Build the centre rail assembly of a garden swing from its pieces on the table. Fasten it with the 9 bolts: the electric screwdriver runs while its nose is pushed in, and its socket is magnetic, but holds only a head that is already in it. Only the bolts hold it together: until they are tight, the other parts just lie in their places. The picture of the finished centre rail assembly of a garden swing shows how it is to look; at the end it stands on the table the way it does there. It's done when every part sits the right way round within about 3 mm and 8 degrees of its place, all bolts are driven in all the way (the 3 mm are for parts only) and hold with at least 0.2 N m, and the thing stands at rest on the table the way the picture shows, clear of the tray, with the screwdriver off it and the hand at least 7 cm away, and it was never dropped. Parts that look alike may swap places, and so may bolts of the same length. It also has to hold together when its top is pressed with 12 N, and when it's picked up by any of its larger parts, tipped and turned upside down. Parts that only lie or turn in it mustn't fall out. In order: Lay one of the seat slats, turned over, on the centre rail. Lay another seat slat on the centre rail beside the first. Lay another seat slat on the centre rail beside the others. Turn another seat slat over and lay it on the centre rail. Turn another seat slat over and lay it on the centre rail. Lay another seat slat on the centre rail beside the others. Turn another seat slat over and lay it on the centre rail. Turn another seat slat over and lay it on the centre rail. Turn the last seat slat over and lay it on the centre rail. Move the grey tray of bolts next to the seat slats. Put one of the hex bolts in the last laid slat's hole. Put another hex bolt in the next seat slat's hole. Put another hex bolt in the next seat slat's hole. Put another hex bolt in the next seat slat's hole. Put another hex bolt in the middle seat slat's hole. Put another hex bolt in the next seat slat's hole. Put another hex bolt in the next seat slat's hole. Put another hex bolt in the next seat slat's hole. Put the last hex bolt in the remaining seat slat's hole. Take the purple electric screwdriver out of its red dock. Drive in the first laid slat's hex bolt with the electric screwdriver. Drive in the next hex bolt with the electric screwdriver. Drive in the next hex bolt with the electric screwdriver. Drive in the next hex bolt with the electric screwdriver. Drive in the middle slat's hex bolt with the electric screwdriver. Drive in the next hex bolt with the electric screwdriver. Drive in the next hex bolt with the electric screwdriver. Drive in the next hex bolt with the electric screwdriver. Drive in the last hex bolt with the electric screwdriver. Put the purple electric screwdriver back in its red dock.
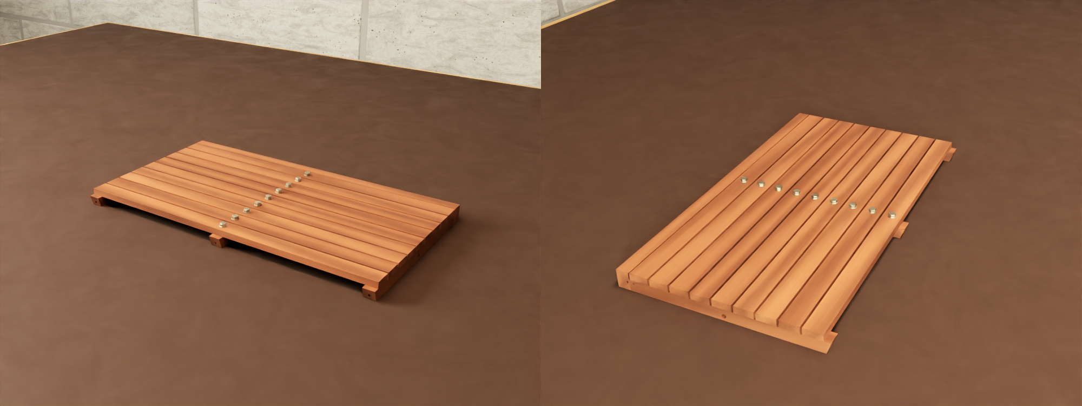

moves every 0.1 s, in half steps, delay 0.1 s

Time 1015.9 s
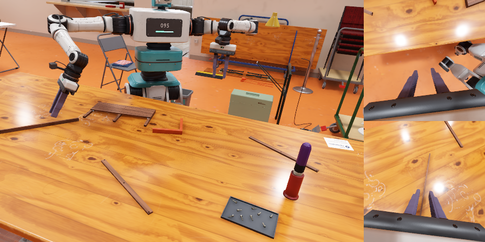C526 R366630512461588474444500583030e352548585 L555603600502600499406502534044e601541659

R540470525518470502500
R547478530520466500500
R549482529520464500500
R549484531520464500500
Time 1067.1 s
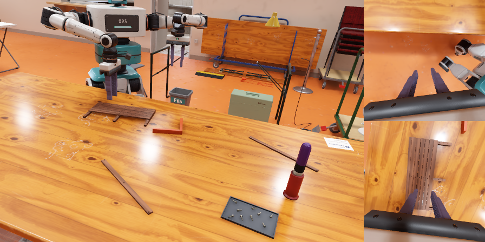C526 R420622550499600502480501402044e352539573 L496604642502600499401502517044e531543708

R437462558502508500500e430472514
R437464556502508502500
R437462556502508502500
R440462555504508501500
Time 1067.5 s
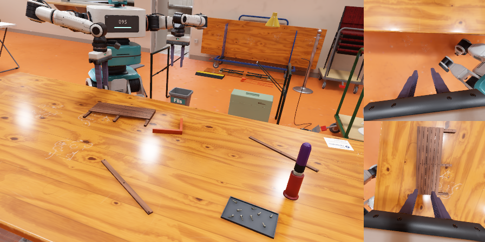C526 R406613563500600501474501404044e334533576 L496603642502600499401502517044e531544708

R442462553504508501500
R445464550502506502500
R450470543502506502500
R465478532e466494517
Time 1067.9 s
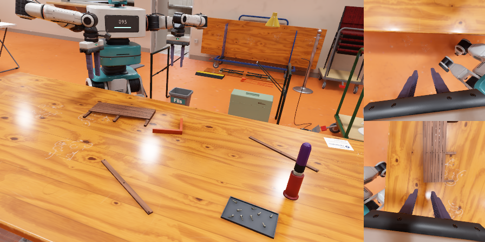C526 R393605574500600502469502405044e320532581 L496603642502600499401502517044e531544708

R477486520502502500500
R488494510
hold
hold
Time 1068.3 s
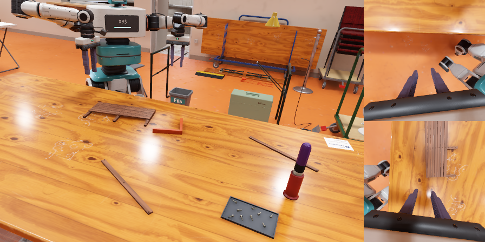C526 R389603578500600503467502406044e314531584 L496603642502600499401502517044e531543708

hold
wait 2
B500500499
R494500501500502500500 L497500495500502500500 B500500489
R479500502500506500500 L490500481500506500500 B500500472
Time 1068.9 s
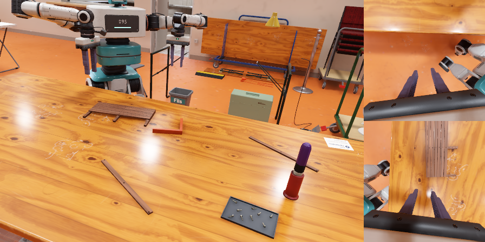C526 R389603578500600503467503406044e314531584 L496603642502600499402502517044e531543708

R460500504500510500500 L481500465500510500500 B500500457
R454500505500512500500 L476500460500510500500 B500500451
R468500506500508500500 L483500474500508500500 B500500455
R496500501 L498500498500502500500 B500500469
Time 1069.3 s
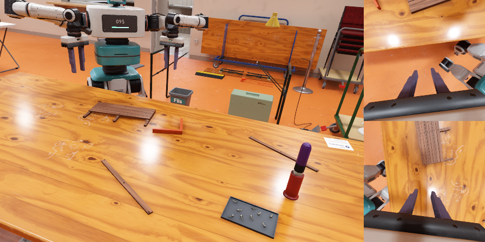C526 R368603581500600503450503413044e295534598 L485604625502600499406502534044e531543685

R526500495500494502500 L516500520498494500500 B500500488
R543500489500488502500 L528500532498488500500
R541498488500490500500 L528500532500490500500
R524500493500494500500 L514500519500494500500
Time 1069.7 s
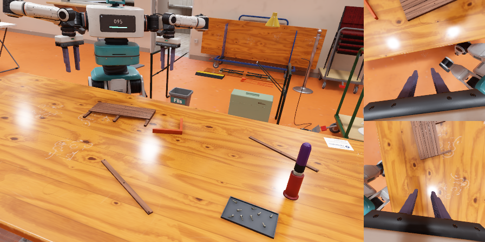C526 R366603582500600503448502414044e294533602 L484604623502600499407502537044e531543681

R509500498 L505498507
hold
L500500500
hold
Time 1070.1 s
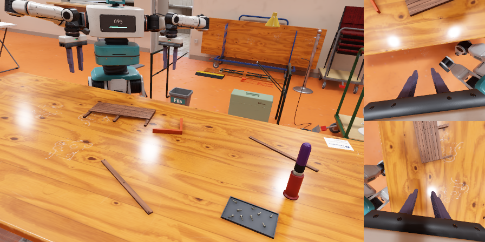C526 R369603581499600503451502413044e297532599 L486603626502600498406502534044e532544685

hold
L500500502
L500500500
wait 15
R486502489498506502500
R469506473495514503503
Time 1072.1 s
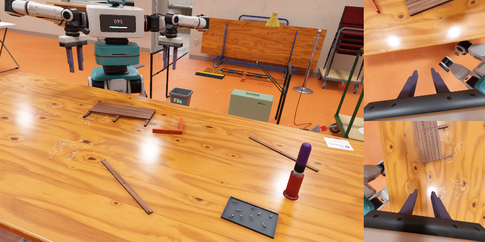C526 R369603581500600503451502413044e297532599 L486603626502600499406502534044e532544685

R451512461493522503500
R440514453493528503497
R433516447491532504500
R430520445489532506493
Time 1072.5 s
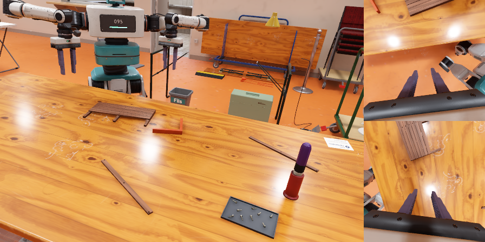C526 R359605573498600499438497422047e291535603 L486603626502600499406502534044e532544685

R428520442489532504500
R427520440489534504500e477512524
R427518440487534503500
R428514442487532501500
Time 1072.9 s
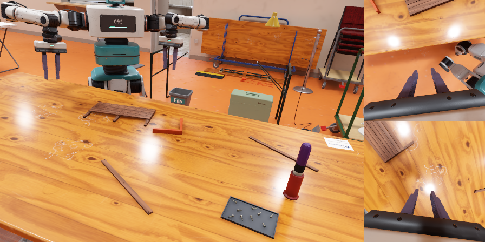C526 R343609560494599492420490441040e285539608 L486603626502600499406502534044e532544685

R430516443487532501503
R431520441485532501497
R431520441485532501500
R431518441485532501496
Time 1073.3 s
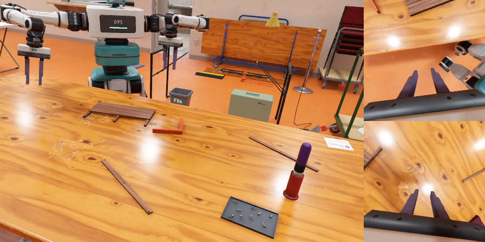C526 R327613547490598485408485464040e282543612 L486603626502600498406502534044e532544685

R431518441486532499506e498502502
R433518441484532499500
R433520441484532499500
R431520441484532499500
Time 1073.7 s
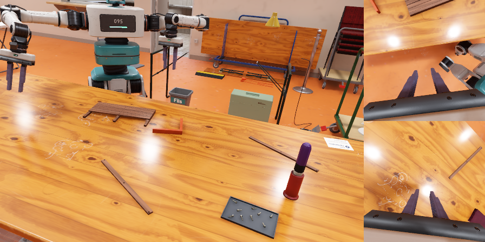C526 R312617534486596477402483490036e281544612 L486603626502600499406502534044e532543685

R431516441484532497500
R433514441482530496496
R433514441482530496500
R433514441482530496500e514500482
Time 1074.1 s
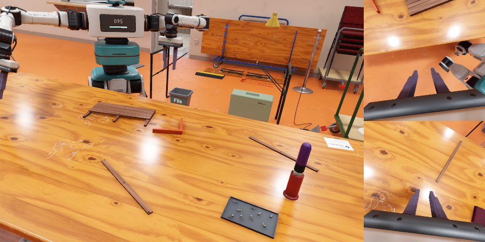C526 R298621523482594472402486513032e283545610 L486603626502600499406502534044e532544685

R433516441481530494500 Le500502500
R431516441481530494500e521506476
R436516444483526494500
R447510448483522494503
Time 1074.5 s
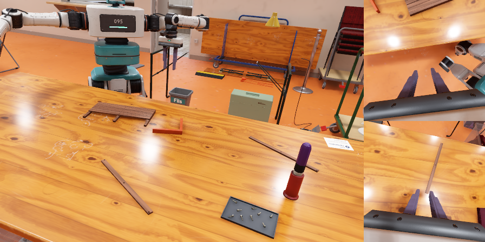C526 R280625509478591464409494540032e287547605 L486603626502600499406502534044e532543685

R461510461488518498500
R477506475492512498500
R491504486494504499500
R497500495496502499497
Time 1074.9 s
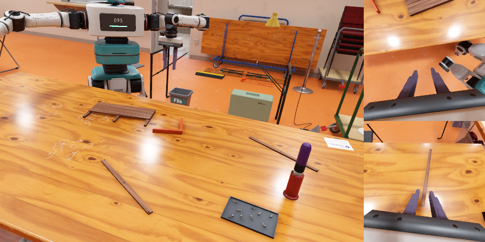C526 R271627500475588459415500553033e292549600 L486603626502600499406502534044e532543685

R500500498
hold
hold
hold
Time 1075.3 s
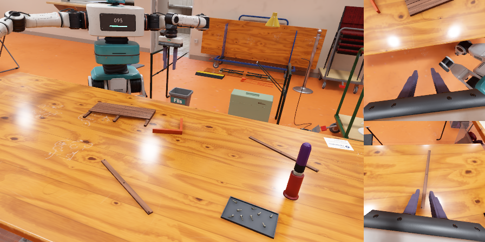C526 R270627499475587458416502554030e292550600 L486603626502600499406502534044e532543685

hold
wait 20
R500514500
R500540502
R499556506
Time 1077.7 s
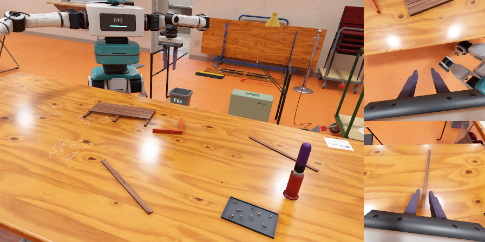C526 R270629499475587458415502553030e293550600 L486603626502600499406502534044e532543685

R497556505
R497544504
R500526502
R500514500
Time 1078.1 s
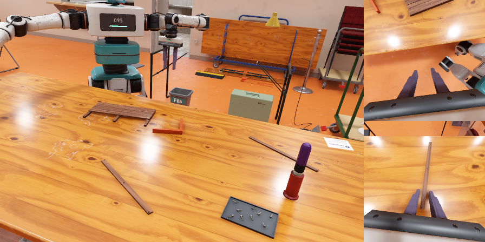C526 R270640500475587458415502553030e295555598 L486603626502600499406502534044e532543685

R500510500
R500508500
R498506500
hold
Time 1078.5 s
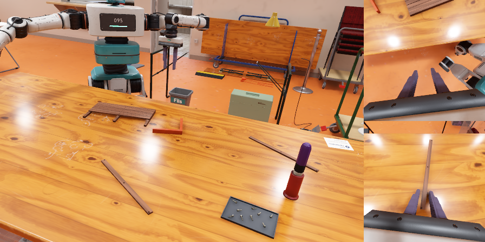C526 R270643500475587458415502553030e295556598 L486603626502600499406502534044e532543685

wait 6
R498504500
R500500500500500500470
hold
hold
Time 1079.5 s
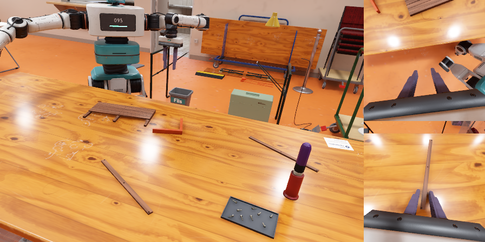C526 R270643500475587458416502553030e295556598 L486603626502600499406502534044e532543685

hold
hold
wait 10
R500498500
R504486503
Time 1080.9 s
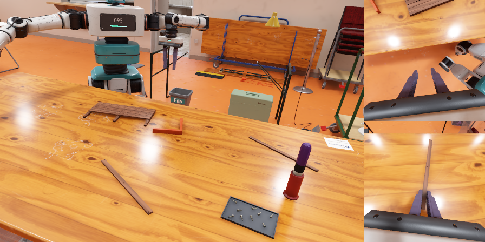C526 R270643500475587458416502553015e295556598 L486603626502600499406502534044e532543685

R509474506
R522470511
R537472518
R554482527
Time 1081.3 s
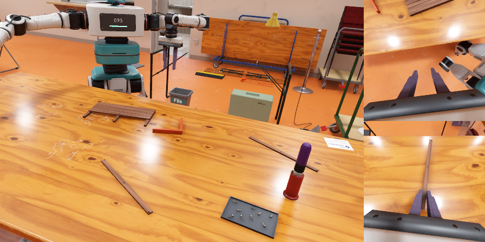C526 R272638502475587458416502553015e292553600 L486603626502600499406502534044e532543685

R566494536
R573500540
R575500540
R575500540e495488505
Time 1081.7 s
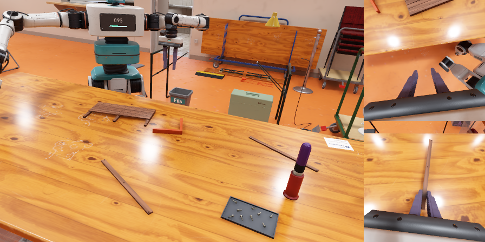C526 R286636509475587458416502553015e287550605 L486603626502600499406502534044e532543685

R575500540
R575502540
R577504541
R577504541
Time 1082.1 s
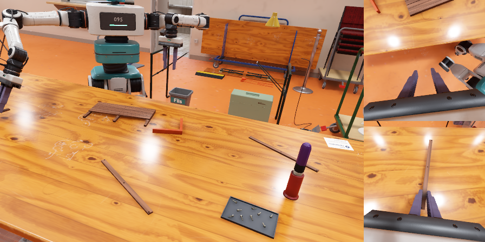C526 R303635518475587458416502553015e287548606 L486603626502600499406502534044e532542685

R575502540
R576500538e518494481
R576498536 Le500506500
R576498536e528494475
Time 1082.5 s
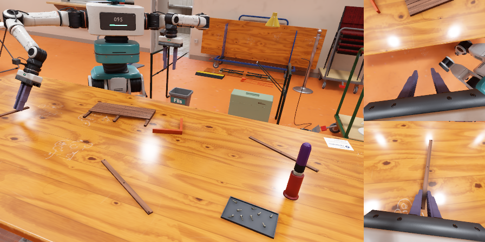C526 R320636528475587458416502554015e289548603 L486603626502600499406502534044e532542685

R573500540 Le500504500
R570502537e532494472
R561508533
R547512522
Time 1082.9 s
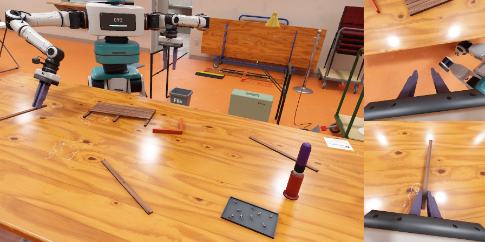C526 R336636536475587458416502554015e296548597 L486604626502600499406502534044e532542685

R529522516
R516524510
R507524504
R504518503
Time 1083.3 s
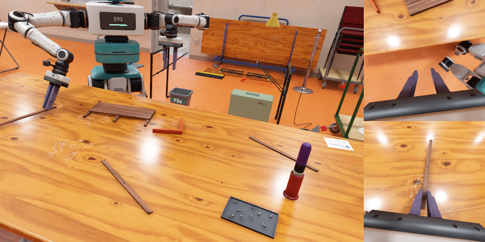C526 R344640540475587458416502554015e301549594 L486603626502600499406502534044e532542685

R504512503500498500515
hold
hold
hold
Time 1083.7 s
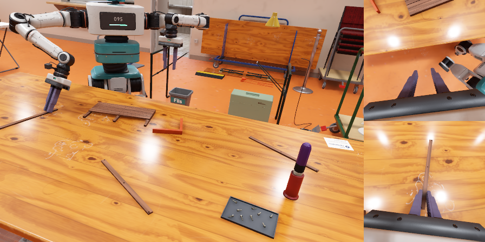C526 R345642541475587458415502553023e302550593 L486603626502600499406502534044e532542685

hold
hold
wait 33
R498494498502500498500
R495478495505500497500
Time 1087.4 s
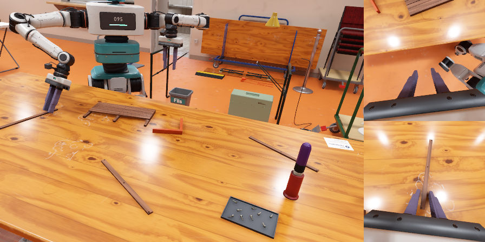C526 R345642541475587458415501553030e302550593 L486603626502600499406502534044e532542685

R492466488507500495505
R488462479512500492500
R480462469519500488500
R471464461526500483500
